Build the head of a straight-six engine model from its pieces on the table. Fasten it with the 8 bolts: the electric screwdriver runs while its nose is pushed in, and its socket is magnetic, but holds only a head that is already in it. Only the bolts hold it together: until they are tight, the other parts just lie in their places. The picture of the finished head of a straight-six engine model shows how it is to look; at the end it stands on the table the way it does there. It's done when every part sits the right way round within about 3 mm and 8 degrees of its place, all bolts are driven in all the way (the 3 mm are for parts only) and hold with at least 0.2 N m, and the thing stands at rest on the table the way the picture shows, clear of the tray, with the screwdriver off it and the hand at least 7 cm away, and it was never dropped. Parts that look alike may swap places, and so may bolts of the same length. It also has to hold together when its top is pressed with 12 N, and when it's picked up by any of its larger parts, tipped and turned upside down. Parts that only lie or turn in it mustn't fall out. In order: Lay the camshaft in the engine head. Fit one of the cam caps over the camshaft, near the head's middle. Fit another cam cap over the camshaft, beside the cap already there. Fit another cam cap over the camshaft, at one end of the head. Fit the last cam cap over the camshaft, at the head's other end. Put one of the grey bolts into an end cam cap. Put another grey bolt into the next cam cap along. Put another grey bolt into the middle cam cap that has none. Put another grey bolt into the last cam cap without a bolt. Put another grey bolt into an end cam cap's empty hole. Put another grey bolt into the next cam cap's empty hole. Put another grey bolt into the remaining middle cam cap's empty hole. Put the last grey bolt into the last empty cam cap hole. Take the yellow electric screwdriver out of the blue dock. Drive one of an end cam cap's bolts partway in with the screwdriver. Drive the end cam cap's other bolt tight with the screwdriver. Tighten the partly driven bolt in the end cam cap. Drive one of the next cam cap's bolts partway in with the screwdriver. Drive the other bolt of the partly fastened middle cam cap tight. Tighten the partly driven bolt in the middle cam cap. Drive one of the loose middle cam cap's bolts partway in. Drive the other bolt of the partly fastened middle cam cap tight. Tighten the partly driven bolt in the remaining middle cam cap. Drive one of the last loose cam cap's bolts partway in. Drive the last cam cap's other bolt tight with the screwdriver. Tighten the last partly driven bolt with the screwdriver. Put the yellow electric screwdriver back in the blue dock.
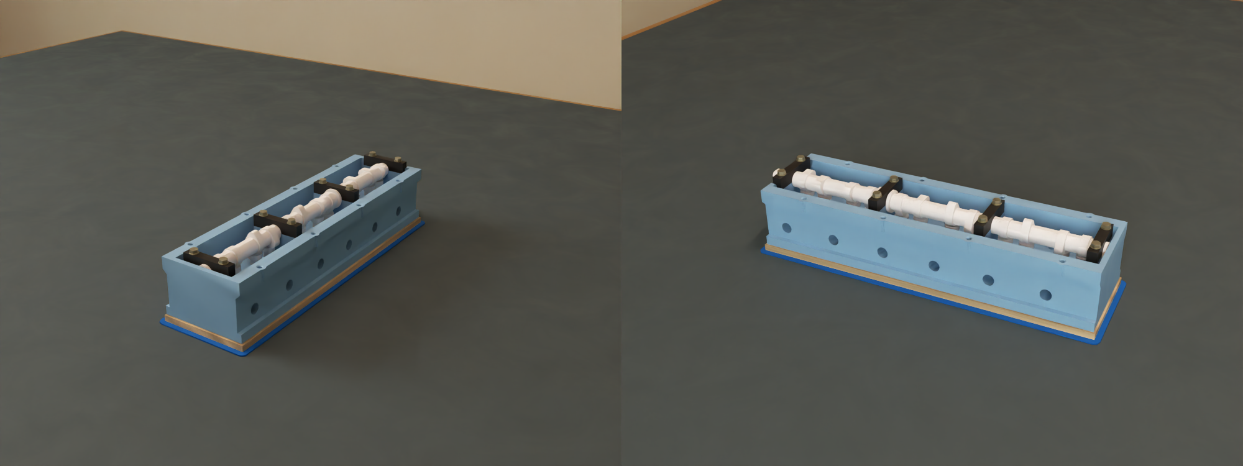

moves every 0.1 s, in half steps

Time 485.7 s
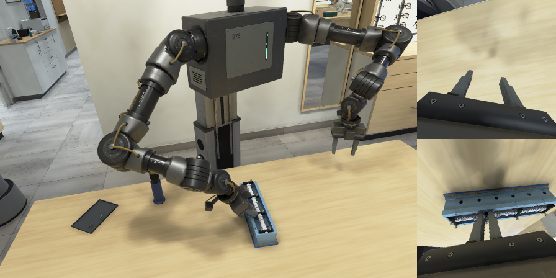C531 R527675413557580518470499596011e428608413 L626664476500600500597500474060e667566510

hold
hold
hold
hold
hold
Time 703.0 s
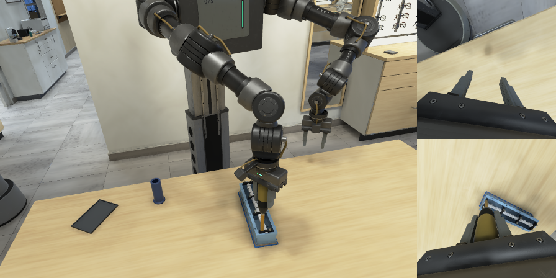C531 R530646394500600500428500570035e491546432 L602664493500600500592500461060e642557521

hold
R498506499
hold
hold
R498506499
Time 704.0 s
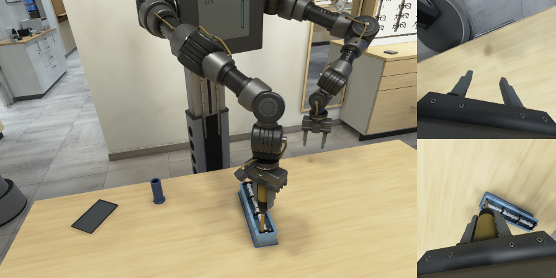C531 R530646394500600500428500570035e491546432 L602664493500600500592500461060e642557521

hold
hold
hold
R500506500
hold
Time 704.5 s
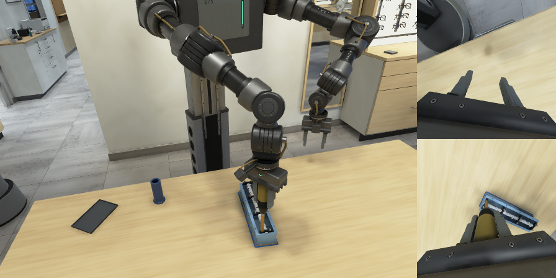C531 R530646394500600500429500570035e491546433 L602664493500600500592500461060e642557521

hold
hold
hold
R498506499
hold
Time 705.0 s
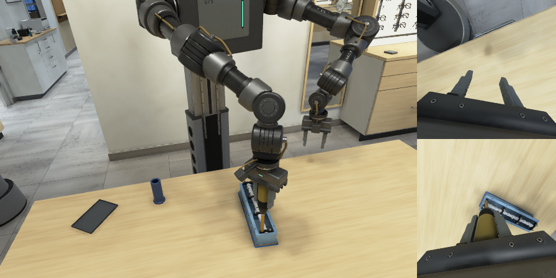C531 R530646394500600500428500570035e491546433 L602664493500600500592500461060e642557521

hold
R500506500
hold
hold
R498506499
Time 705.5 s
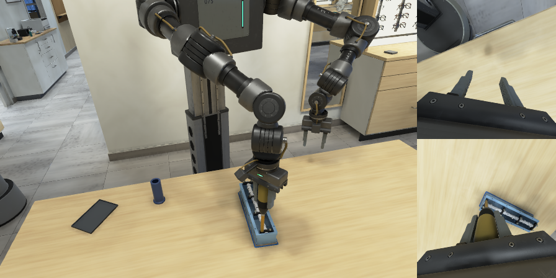C531 R530647394500600500428500570035e492547433 L602664493500600500592500461060e642557521

hold
hold
hold
hold
hold
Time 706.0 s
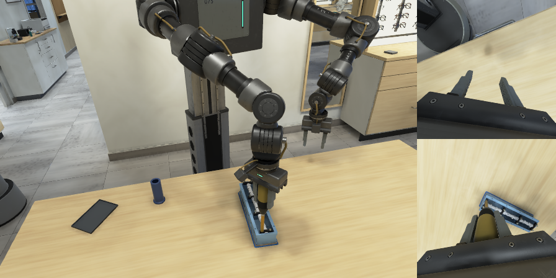C531 R530647394500600500428500570035e491547433 L602664493500600500592500461060e642557521

R498502499
R498500499
R498498499
hold
hold
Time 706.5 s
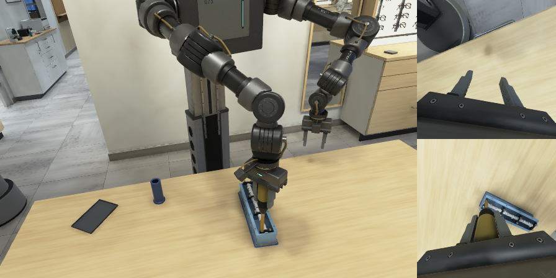C531 R530646394500600500428500570035e491546432 L602664493500600500592500461060e642557521

hold
hold
hold
hold
hold
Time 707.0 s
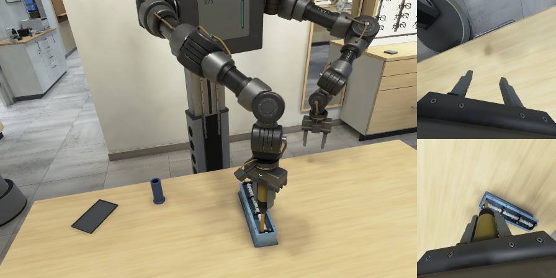C531 R530646394500600500428500570035e491546432 L602664493500600500592500461060e642557521

hold
hold
hold
hold
hold
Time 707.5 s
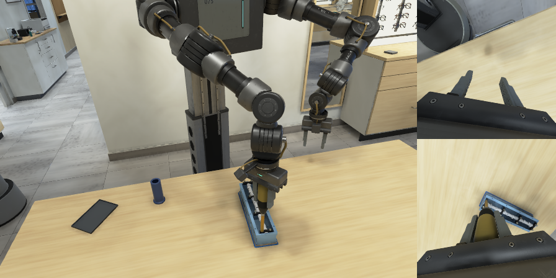C531 R530646394500600500428500570035e491546432 L602664493500600500592500461060e642557521

hold
hold
hold
hold
hold
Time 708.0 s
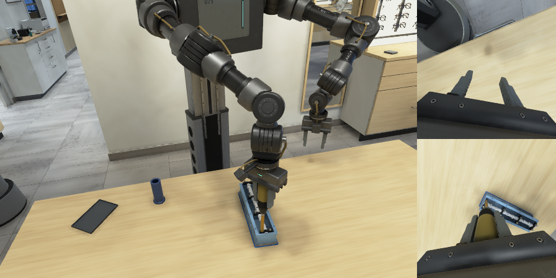C531 R530646394500600500428500570035e491546432 L602664493500600500592500461060e642557521

hold
hold
hold
hold
hold
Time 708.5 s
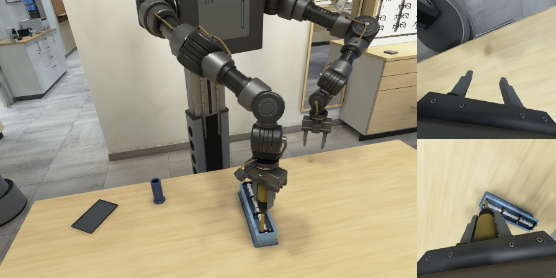C531 R530646394500600500428500570035e491546432 L602664493500600500592500461060e642557521

hold
hold
hold
hold
hold
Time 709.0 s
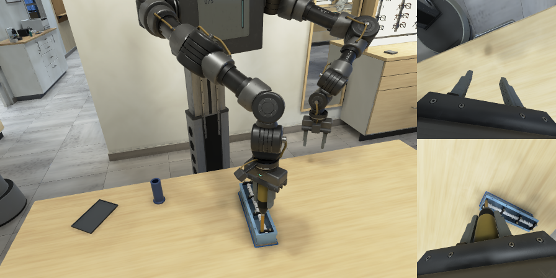C531 R530646394500600500428500570035e491546432 L602664493500600500592500461060e642557521

hold
hold
hold
hold
hold
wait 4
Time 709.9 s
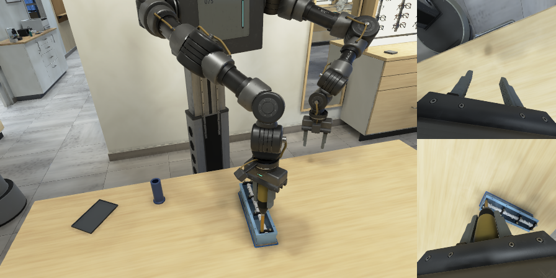C531 R530646394500600500428500570035e491546432 L602664493500600500592500461060e642557521

hold
hold
hold
hold
hold
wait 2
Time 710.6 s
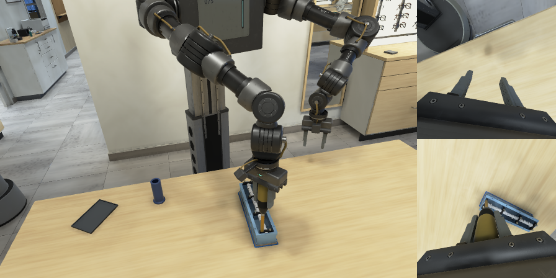C531 R530646394500600500428500570035e491546432 L602664493500600500592500461060e642557521

hold
hold
hold
hold
R498498499
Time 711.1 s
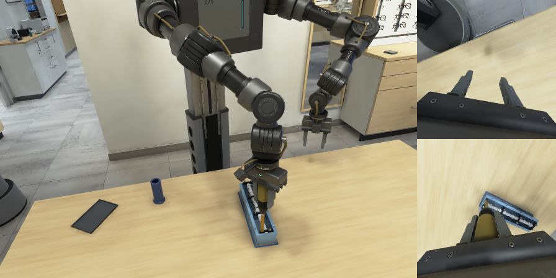C531 R530646394500600500428500570035e491546432 L602664493500600500592500461060e642557521

R498496499
R498490499
R498484499
R499476502500502500500
R500476511500510500500
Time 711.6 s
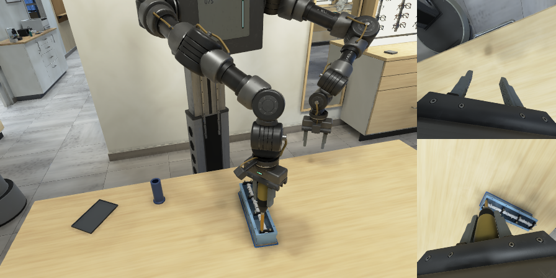C531 R530644394500600500429500570035e489544431 L602664492500600500592500461060e642557521

R499480521500520500500
R500484530500530500500
R499488538502540501500
R501492545502548501500
R501496551500552500500
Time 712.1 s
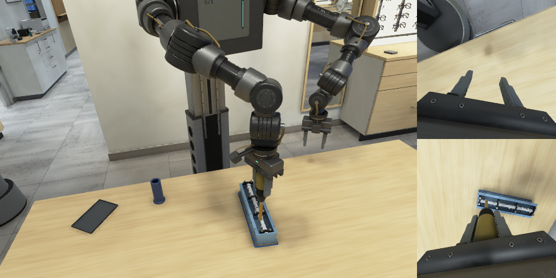C531 R530641402499600500453500588035e483541428 L602664492500600500592500461060e642557521

R501498551500550500500
R501498545502546501500
R501498534502536501500
R502498524500524500500
R501498515500514500500
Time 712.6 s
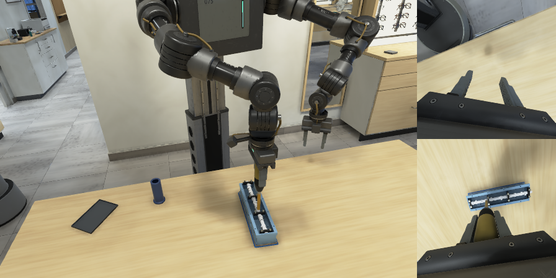C531 R530640411499600500486500599035e478544426 L602664492500600500592500461060e642557521

hold
R499498502
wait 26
R499498502
R497500501
R495504502
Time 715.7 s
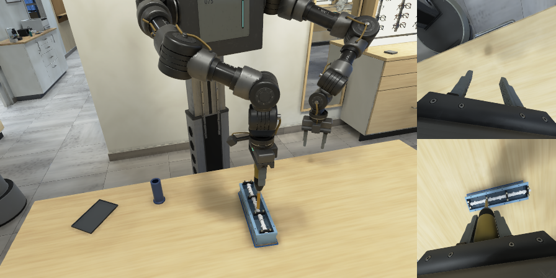C531 R530641413499600500490500599035e478545426 L602664492500600500592500461060e642557521

R492506504
R492506504
R493506502
R493506502
R496506501
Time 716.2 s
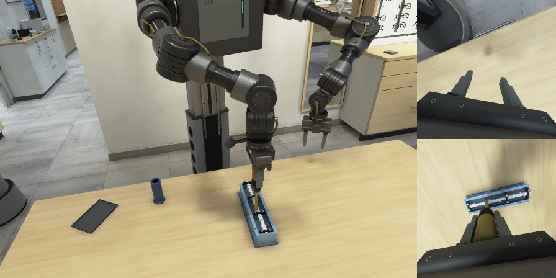C531 R529643413499600500490500599035e476546426 L602664492500600500592500461060e642557521

R498506499
R500504500
R499502502
hold
R500500500500508500500
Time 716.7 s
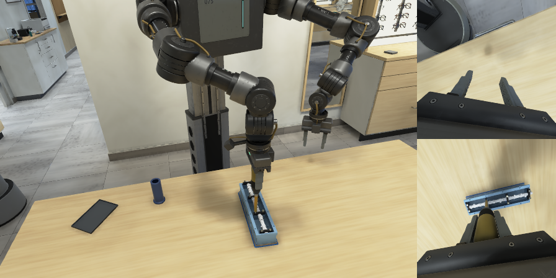C531 R528644413499600500490500599035e476547426 L602664492500600500592500461060e642557521

R500498500500524500500
R500498500500536500500e498504499
R500498500500540500500
R500498500500540500500
R499498502500540500500
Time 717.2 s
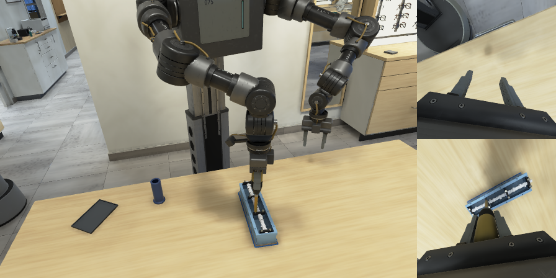C531 R528645413499600500519500598035e476549427 L602664492500600500592500461060e642558521

R499498502500540500500
R499496502501540498500
R500498500500530500500
R500498500500514500500
R499498502500496500500
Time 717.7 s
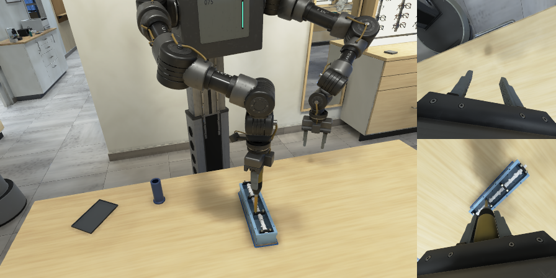C531 R528645413499600500546500589035e475551427 L602664492500600500592500461060e642558521

R499498502500476500500
R499498502500464500500
R499498502500460500500e505486498
R500498500500460500500
R500498500500460500500
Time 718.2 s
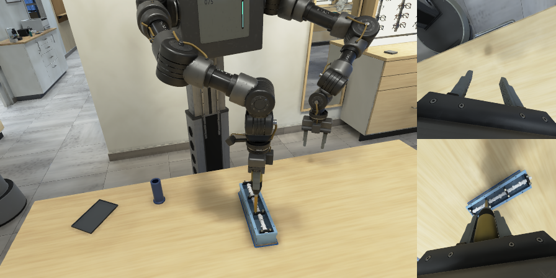C531 R528645413500600500522500598035e475549426 L602664492500600500592500461060e642558521

R500498500500460500500
R500498500500460500500
R499498502500470500500
R499498502500486500500
R500498500500496500500
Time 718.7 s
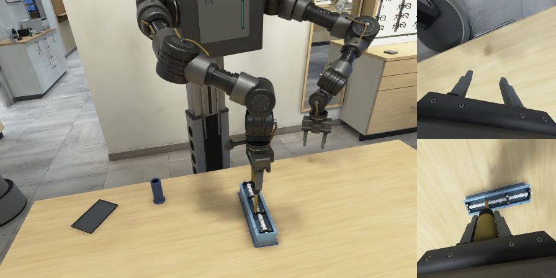C531 R528645413500600500490500599035e476547426 L602664492500600500592500461060e642558521

R500498500
hold
hold
hold
hold
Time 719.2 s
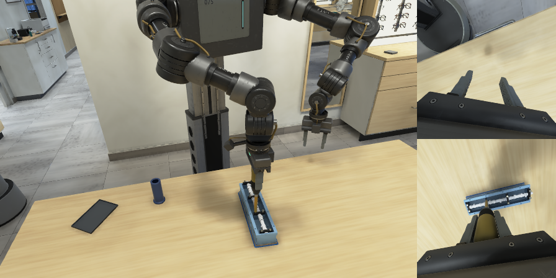C531 R528645413499600500490500599035e476547426 L602664492500600500592500461060e642558521

hold
hold
hold
hold
hold
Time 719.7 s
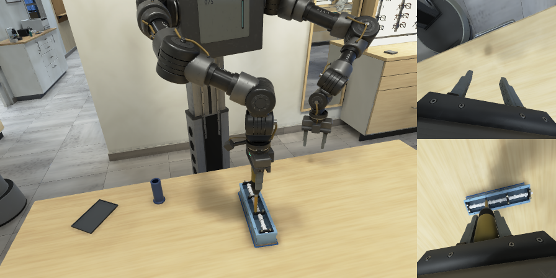C531 R528645413499600500490500599035e476547426 L602664492500600500592500461060e642558521

hold
R500500500
R500502500
R500504500
R500506500
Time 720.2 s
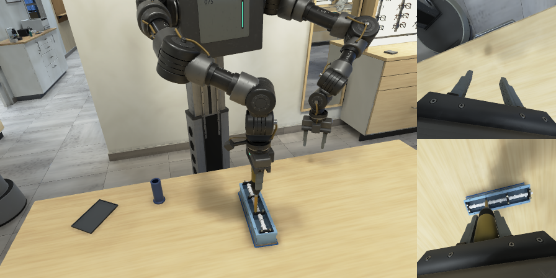C531 R528645413499600500490500599035e476547426 L602664493500600500592500461060e642558521

hold
R500506500
hold
hold
hold
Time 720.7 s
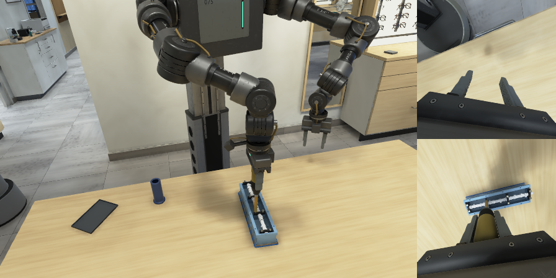C531 R528645413499600500490500599035e477547426 L602664493500600500592500461060e642558521

R500506500
hold
hold
hold
hold
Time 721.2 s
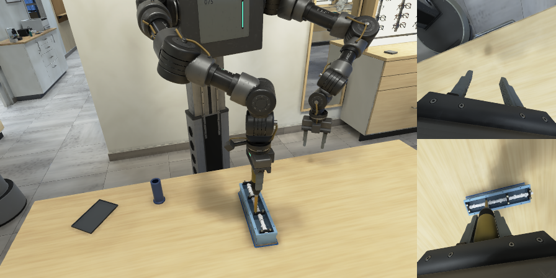C531 R528645413499600500490500599035e477547427 L602664493500600500592500461060e642558521

hold
hold
R500506500
hold
hold
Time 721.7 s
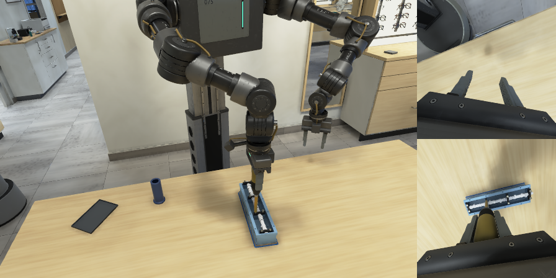C531 R528645413499600500490500599035e477548427 L602664493500600500592500461060e642558521

R500506500
hold
hold
hold
R499506502
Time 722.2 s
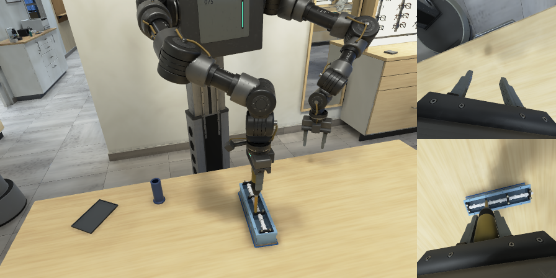C531 R528645413499600500490500599035e477548427 L602664493500600500592500461060e642558521

hold
hold
R500506500
hold
hold
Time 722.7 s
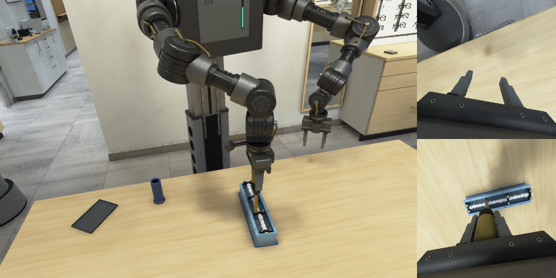C531 R528646413499600500490500599035e477548427 L602664493500600500592500461060e642558521

R498506499
hold
R500506500
hold
R500506500
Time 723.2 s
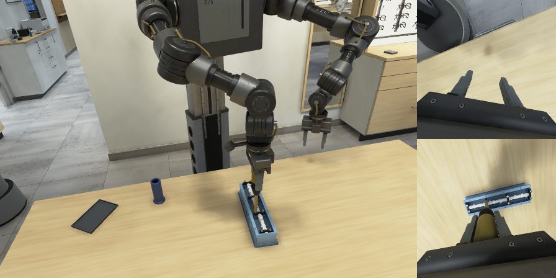C531 R528646413499600500490500599035e477548427 L602664493500600500592500461060e642558521

hold
hold
hold
R499504502
R499502502
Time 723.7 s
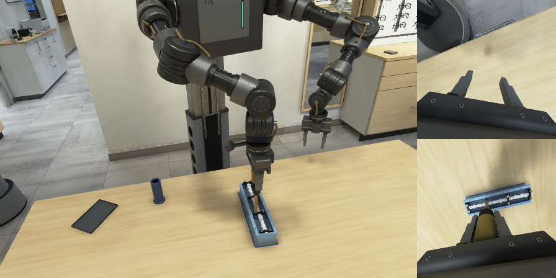C531 R528646413499600500490500599035e477548427 L602664493500600500592500461060e642558521

R500500500
hold
hold
hold
hold
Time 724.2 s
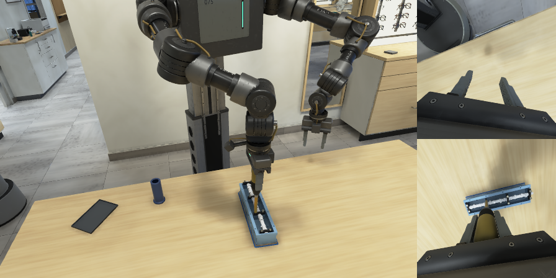C531 R528645413499600500490500599035e477548427 L602664493500600500592500461060e642558521

hold
hold
hold
hold
hold
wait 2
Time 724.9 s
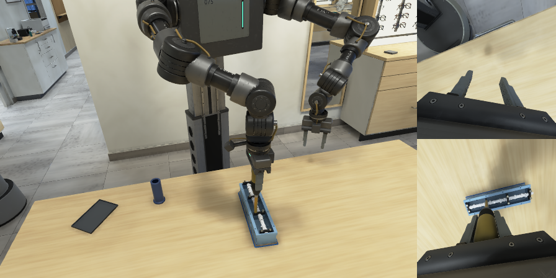C531 R528645413499600500490500599035e477548427 L602664493500600500592500461060e642558521

hold
hold
hold
hold
hold
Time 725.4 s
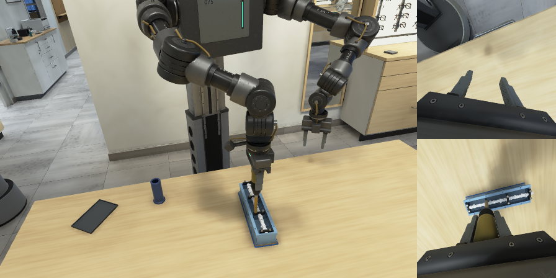C531 R528645413499600500490500599035e477548427 L602664493500600500592500461060e642558521

hold
R500500500
R500496500
R500488500
R504482501
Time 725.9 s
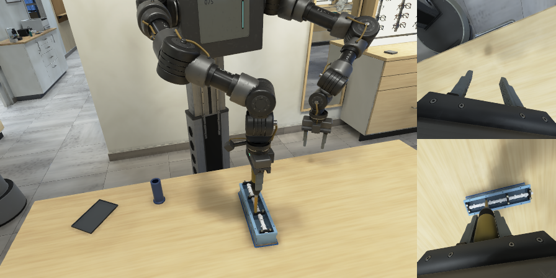C531 R528645413499600500490500599035e476547426 L602664492500600500592500461060e642558521

R514476503
R525480502
R534484499
R534490501
R529492502
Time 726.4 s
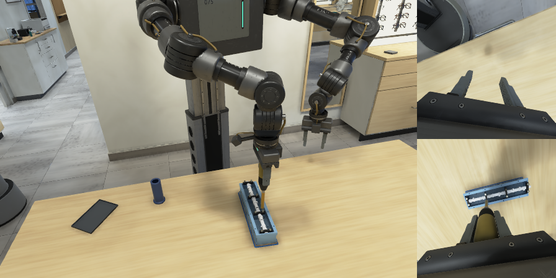C531 R534641413500600500490500599035e482545428 L602664493500600500592500461060e642558521

R516496502
hold
R499498502
hold
hold
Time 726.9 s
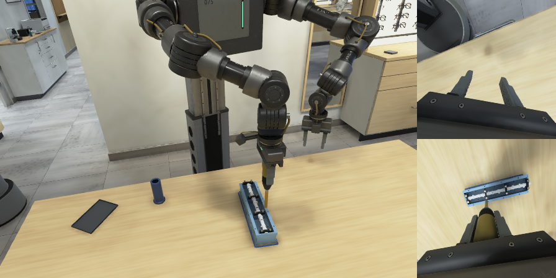C531 R537641414500600500490500599035e484545429 L601664492500600500592500461060e642558521

hold
hold
hold
hold
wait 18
R497500501
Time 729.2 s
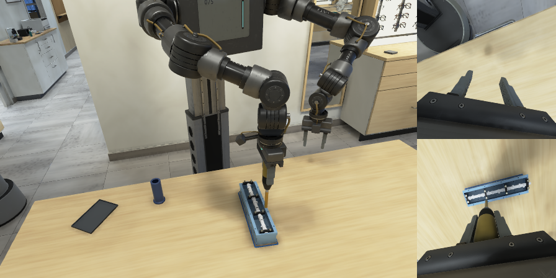C531 R537641414500600500490500599035e484545429 L602664492500600500592500461060e642558521

R495502502
R493504502
R491506501
R491506501
R493506502e497498497
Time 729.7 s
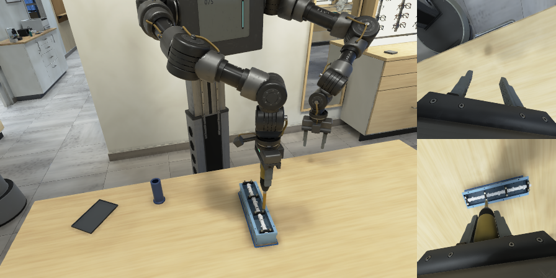C531 R535643414500600500490500599035e483546428 L602664492500600500592500461060e642558521

R496504501
R497504501
R499504502
R500504500
hold
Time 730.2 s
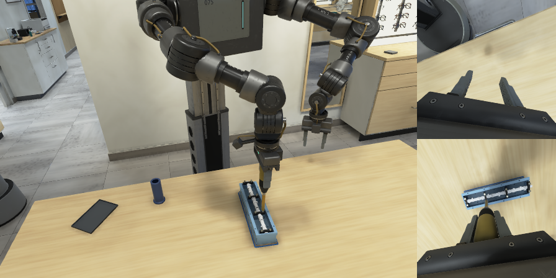C531 R534644414500600500490500599035e483547428 L602664492500600500592500461060e642558521

R498502499500504500500
R500500500500518500500
R500500500500534500500
R500500500500540500500
R499502502500540500500
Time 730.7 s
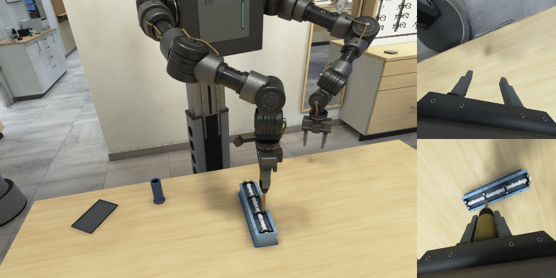C531 R535644414500600500510500600035e482548429 L602664492500600500592500461060e642558521

R499500502500540500500
R500498500500540500500
R500498500500540500500
R500498500500534500500
R499498502500520500500
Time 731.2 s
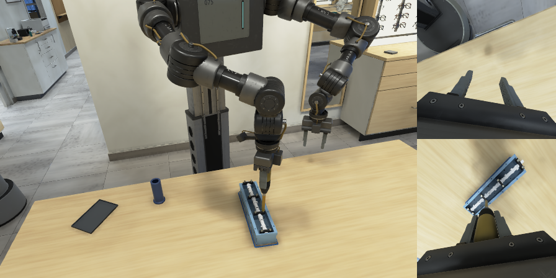C531 R535645414500600500544500590035e482551429 L602664492500600500592500461060e642558521

R497498501500502500500
R497498501500480500500
R499498502500466500500
R500498500500460500500
R500498500500460500500e509484499
